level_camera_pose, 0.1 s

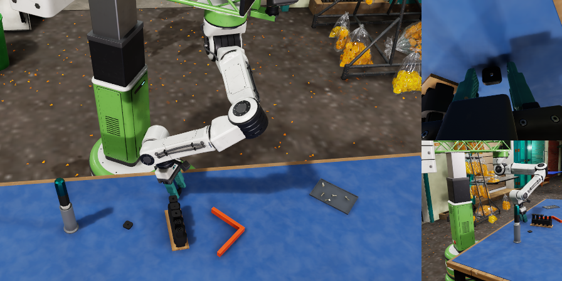R -57 1253 1079, 32 94 -12, 39 -1 92, 44. Base. Camera 1275, 3 68 73, 100 -5 0
R486813520532594488539499592044 B500500500

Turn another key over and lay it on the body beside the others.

R487813519509600497540499592044
